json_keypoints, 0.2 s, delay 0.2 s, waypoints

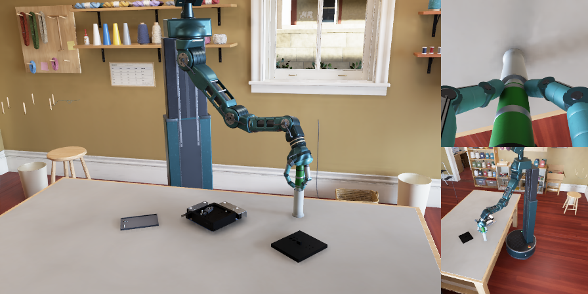R 564 317 896, 0 0 -100, -98 -22 0, 25, tips 0 -21 152, 18 10 151, -17 10 151. Base. Camera 1959 -369 1548, -92 24 -30, 26 96 -3
{"arm": {"points": [564.0, 316.5, 1016.2, 585.5, 321.7, 896.2, 542.0, 311.9, 896.2], "thumb": [0.0, -21.3, 151.6], "index": [17.6, 10.2, 151.4], "middle": [-17.5, 10.1, 151.1]}, "base": [0.0, 0.0, 0.000]}

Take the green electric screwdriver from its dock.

{"arm": {"points": [564.5, 316.9, 1048.5, 578.6, 319.6, 928.5, 549.6, 313.3, 928.6], "thumb": [0.0, 2.6, 138.4], "index": [-8.4, -7.9, 131.2], "middle": [8.6, -7.9, 131.1]}}
